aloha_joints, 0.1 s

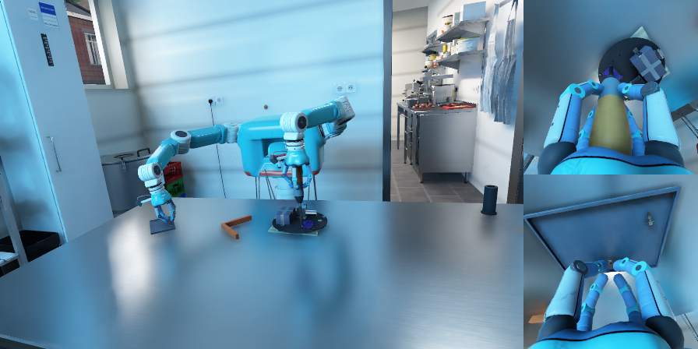R joints 87 49 -99 46 -57 77 21, 594 -355 24, -11 17 -98, -97 22 14, 16, tips 0 -15 123, 14 0 123, 0 15 123, -15 0 123. L joints 107 39 -98 52 -64 87 -60, 611 216 180, -2 1 -100, -1 -100 -1, 27, tips 0 22 122, 19 0 122, 0 -18 122, -19 0 122. Torso joints 336. Base. Camera 1597 447 483, -91 -33 -24, -32 94 -9
[1.868, 0.689, -1.718, 0.901, -1.109, 1.522, -1.047, 0.21, 0.000, 0.022, 0.122, 0.019, 0.000, 0.122, 0.000, -0.018, 0.122, -0.019, 0.000, 0.122, 1.515, 0.855, -1.731, 0.804, -0.996, 1.338, 0.369, 0.13, 0.000, -0.015, 0.123, 0.014, 0.000, 0.123, 0.000, 0.015, 0.123, -0.015, 0.000, 0.123, 0.336, 0.000, 0.000, 0.000]

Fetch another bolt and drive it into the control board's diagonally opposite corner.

[1.867, 0.690, -1.718, 0.903, -1.110, 1.520, -1.047, 0.09, 0.001, -0.004, 0.106, -0.023, -0.007, 0.084, 0.001, 0.023, 0.084, 0.021, -0.008, 0.089, 1.505, 0.849, -1.730, 0.798, -0.998, 1.329, 0.366, 0.13, 0.000, -0.014, 0.123, 0.015, 0.000, 0.123, 0.000, 0.015, 0.123, -0.015, 0.000, 0.123, 0.336, 0.000, 0.000, 0.000]
